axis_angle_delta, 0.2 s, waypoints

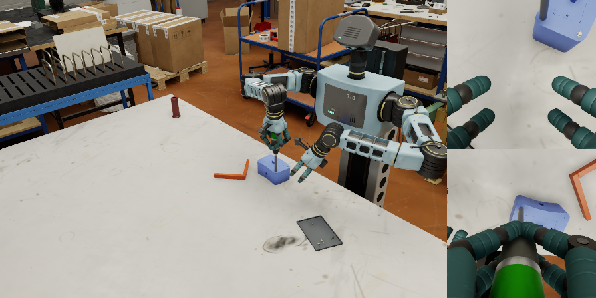R 446 -53 191, -12 -8 -99, 17 -98 6, 0, tips 20 -5 125, 19 5 126, -19 11 129, -19 -15 130. L 429 55 106, 14 -48 -87, -96 -28 0, 54, tips 19 35 118, 19 -35 118, -19 -35 117, -19 35 118. Base. Camera 1352 833 929, -52 -69 -51, -78 63 -6

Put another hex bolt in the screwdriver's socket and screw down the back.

right position: 0.0 -0.2 -1.4; rotation: -0.40 0.91 -0.09 0.6; thumb: -0.2 1.4 -0.9; index: 0.0 -2.7 -1.9; middle: 0.0 -3.4 -2.5; ring: 0.0 3.7 -2.6
left position: 0.1 0.0 0.0; rotation: 0.56 0.83 -0.05 0.1; gripper: 5.4; thumb: 0.0 0.1 0.0; index: 0.0 0.0 -0.1; middle: 0.0 0.0 0.0; ring: 0.0 0.1 0.0
base: 0.0 0.0 0.0
